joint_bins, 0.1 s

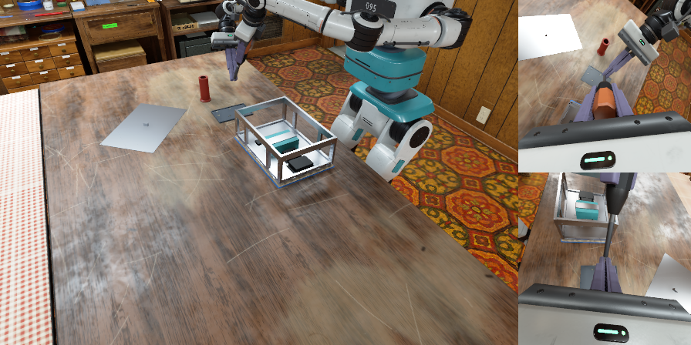R joints 79 61 -83 84 -58 61 -70, 548 -235 920, 19 65 -73, 98 -17 10, 2. L joints 95 -3 -77 50 -75 78 2, 551 -146 1040, -1 -52 -85, -76 -55 34, 34. Torso joints 340. Base. Camera 1041 936 1522, -35 -68 -65, -89 46 0

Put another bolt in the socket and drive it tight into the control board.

128 128 128 128 128 128 128 20 128 128 128 128 128 128 128 47 128 128 128 128
